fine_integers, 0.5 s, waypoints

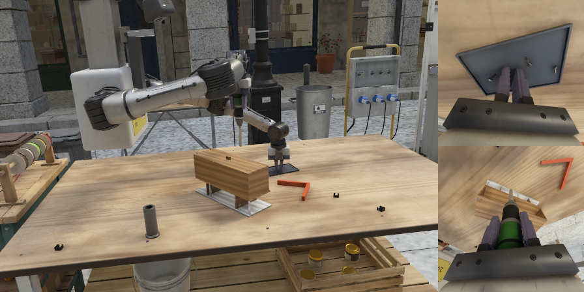R 472 44 342, 0 -1 -100, 96 -27 0, 33. L 643 184 17, 0 2 -100, 99 -10 0, 9. Base. Camera 434 -1362 629, -3 95 -30, 100 2 -6
47219,4446,34188,24940,18963,-76,3317,64340,18362,1679,-23242,-20952,-266,929,0,0,0

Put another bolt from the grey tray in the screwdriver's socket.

47234,4444,34294,24934,18961,-82,50,64386,18411,1372,-23337,-20848,-254,28,1,-18,2
